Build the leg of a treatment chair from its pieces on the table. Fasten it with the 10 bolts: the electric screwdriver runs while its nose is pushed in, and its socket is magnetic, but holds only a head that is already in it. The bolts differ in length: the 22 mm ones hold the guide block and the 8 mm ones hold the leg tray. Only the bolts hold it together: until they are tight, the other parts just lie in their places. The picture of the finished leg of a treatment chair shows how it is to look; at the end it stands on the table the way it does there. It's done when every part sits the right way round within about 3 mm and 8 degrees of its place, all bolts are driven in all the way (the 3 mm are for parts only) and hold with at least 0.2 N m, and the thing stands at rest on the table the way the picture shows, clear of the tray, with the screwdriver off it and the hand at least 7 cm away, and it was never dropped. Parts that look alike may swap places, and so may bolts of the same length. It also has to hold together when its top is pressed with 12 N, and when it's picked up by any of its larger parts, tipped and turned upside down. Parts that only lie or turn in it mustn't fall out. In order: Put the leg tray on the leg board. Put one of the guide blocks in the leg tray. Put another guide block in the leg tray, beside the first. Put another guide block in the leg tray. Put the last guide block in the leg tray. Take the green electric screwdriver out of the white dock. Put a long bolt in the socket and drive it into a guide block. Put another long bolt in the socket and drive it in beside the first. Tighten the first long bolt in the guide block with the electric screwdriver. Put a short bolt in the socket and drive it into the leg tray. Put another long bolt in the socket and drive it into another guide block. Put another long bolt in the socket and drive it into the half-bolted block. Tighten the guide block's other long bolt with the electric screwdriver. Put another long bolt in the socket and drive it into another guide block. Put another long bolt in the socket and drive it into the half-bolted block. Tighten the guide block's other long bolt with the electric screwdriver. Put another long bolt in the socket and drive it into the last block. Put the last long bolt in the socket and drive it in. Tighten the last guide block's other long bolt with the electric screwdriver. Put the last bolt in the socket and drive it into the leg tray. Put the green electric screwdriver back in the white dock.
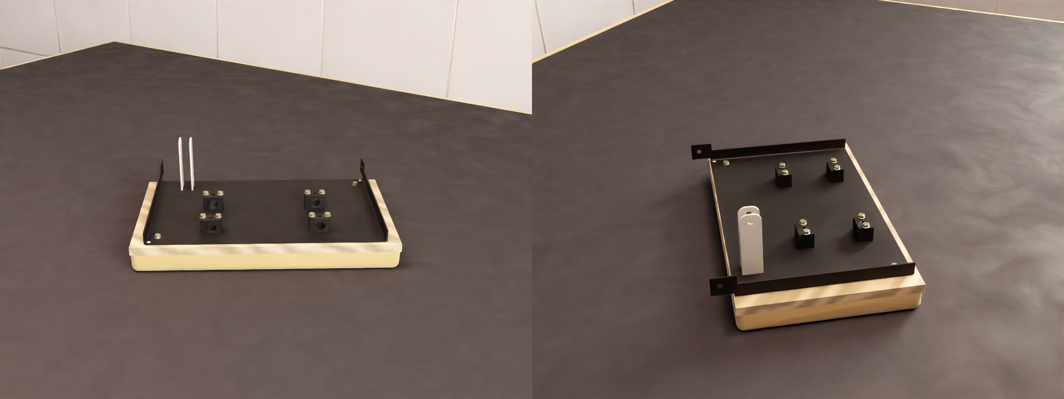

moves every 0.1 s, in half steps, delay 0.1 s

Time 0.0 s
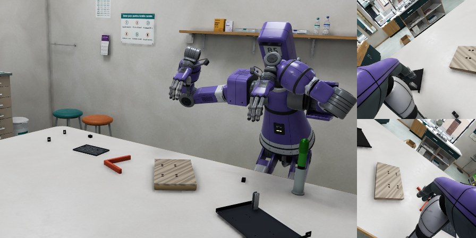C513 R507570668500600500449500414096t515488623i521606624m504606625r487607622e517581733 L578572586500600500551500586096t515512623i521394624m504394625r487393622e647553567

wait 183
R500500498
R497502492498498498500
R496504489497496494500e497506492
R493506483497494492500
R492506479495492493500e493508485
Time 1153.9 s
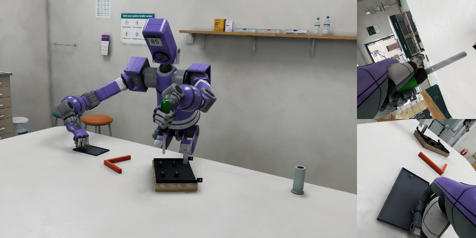C513 R388642662502600498579497439000t517539605i519553606m507544566r490541558e377596747 L498582560550533420586490550000t566405579i521469572m505472560r490475554e534574670

Rt500498501m500500503r500500503
Rt500497501i499504501m500499505r500499504
Rm499499505r500499505
R500504500m499500504
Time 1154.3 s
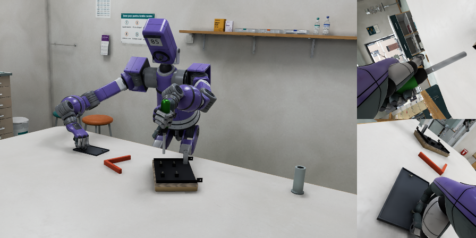C513 R388642662502600498579497439000t517537606i519556607m507543569r490541562e377596747 L498582560550533420586490550000t566405579i521469572m505472560r490475554e534574670

R500506502
Rr500500501
Rt500502500i500497500m500500501
Rt501504499i501495499
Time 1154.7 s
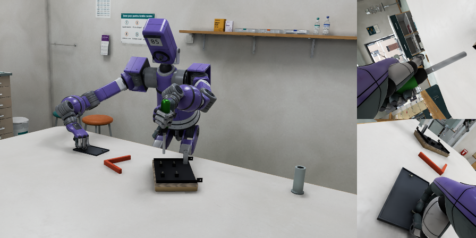C513 R388642662502600498579497439000t517537606i519557607m506543572r490541565e377596747 L498582560550533420586490550000t566405579i521469572m505472560r490475554e533574670

R500508502t501506498i501493498m500500497r500500497
Rt501506498i501494498
R500508500m500500497r500500497
Rm500500497r500500497
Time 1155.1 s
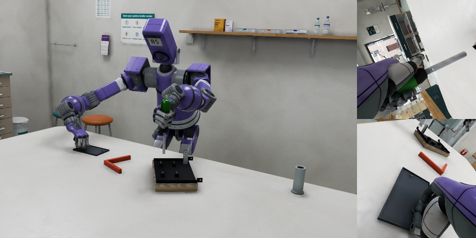C513 R388642662502600498579497439000t518539605i519553607m506543569r490541562e377596747 L498581560550533420586490550000t566405579i521469572m505472560r490475554e533574670

Rm500500497
Rm500500497r500501497
Rm500500497r500501497
hold
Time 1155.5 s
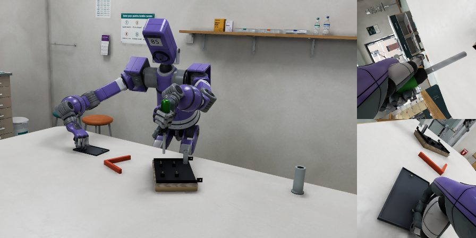C513 R388642662502600498579497439000t518539605i519553607m506543565r490542558e377596747 L498581560550533420586490550000t566405579i521469572m505472560r490475554e534574670

Rm500501498r500501498
hold
Rm500501499r500501499
Rm500501499
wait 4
R500506500t500504498i500497499
R500504500t500503499i500498499
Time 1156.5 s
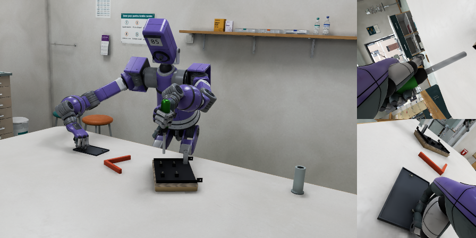C513 R388642662502600498579497439000t518539605i519553607m506545563r490543556e377596747 L498581560550533420586490550000t566405579i521469572m505472560r490475554e533574670

R500500500m500500501r500500501
R500494500t500502499i500499500m500499502r500499502
R500488500
R500486500t500501500i500499500m500499503r500499502
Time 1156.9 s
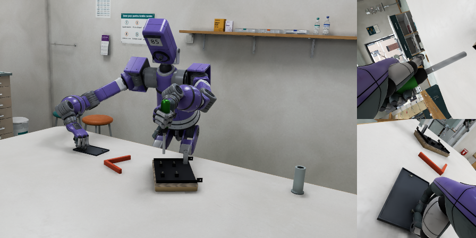C513 R388641662502600498579497439000t517540605i519553607m506544564r490542557e377596747 L498582559550533420586490550000t566405579i521469572m505472560r490475554e534574670

R500490500m500500503r500499502
Rr500500502
Rt500501500i500498499m500500502r500500502
hold
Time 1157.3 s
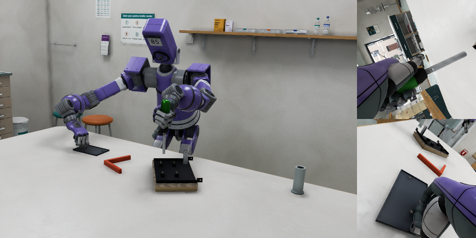C513 R388639662502600498579497439000t517540606i519553607m506544567r490542560e376595747 L498582560550533420586490550000t566405579i521469572m505472560r490475554e533574670

hold
hold
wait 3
R502494500502502500500 L498496502503500504500
R502484500 L495494507506502509500
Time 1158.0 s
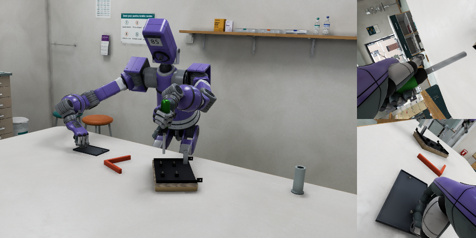C513 R388639662502600498579497439000t517540606i519553608m506544568r490542560e376595747 L498582560550533420586490550000t566405579i521469572m505472560r490475554e534574670

R502462500502506500500 L484488515513504518500
R502440498504514499500 L475486522521508529500
R505422493508526499500 L462486529527510538500
R510414486512538498500 L455492532529510542500
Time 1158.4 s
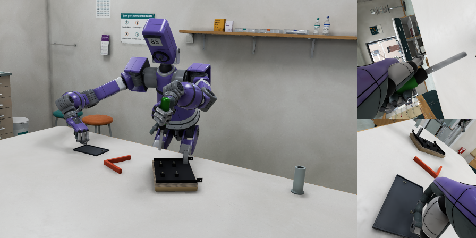C513 R389631662503600500575498433000t517540606i519553608m506544568r490542560e375591747 L494580563541548423589498546000t566405579i521469572m505472560r490475554e534573670

R517416481513548496500 L443498536531510539500
R519426479515556493500 L440502541531510537500
R522436476517562491500 L437506547531510537500
R524448476516562489500 L436510552530508535500
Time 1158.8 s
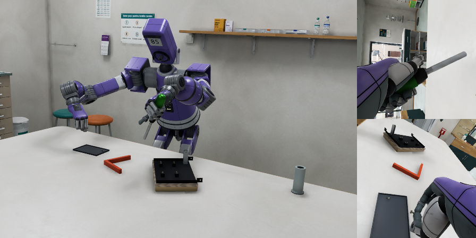C513 R392614658508599509547504412000t517540606i519553608m506544568r490542560e374586744 L482581571519572433590513541000t566405579i521469572m505472560r490475554e532573670

R528460473516564489500e505478479 L430514553530508535500
R526470475514564487500 L425518549530508533500
R532476474511566484500 L418524553532510533500
R534480474511566482500 L416528557532510531500
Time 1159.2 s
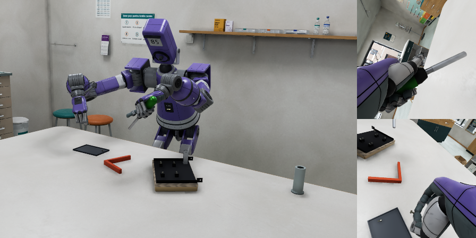C513 R398606653521597513505512401000t517540606i519553608m506544568r490542560e375582739 L466585582497586450588526540000t566405579i521469572m505472560r490475554e528577671

R536484472509564482500 L415534561532510531500
R538488473507564483500 L417536561529508529500
R538492473505562481500 L423540558527506526500e480536512
R540494473503562481500 L425546559524506524500
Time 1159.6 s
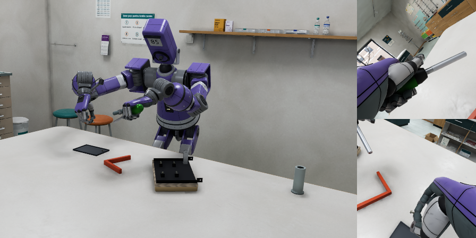C513 R406603647538593505463520409000t517540606i519553608m506544568r490542560e379583734 L449592596475592470584536541000t566405579i521469572m505472560r490475554e522584673

R538498471501556484500 L434546554519506519500
R534500472500546486500 L447544544514504512500
R527500477498532490500 L465532530507502507500
R518498485499518494500 L481522519
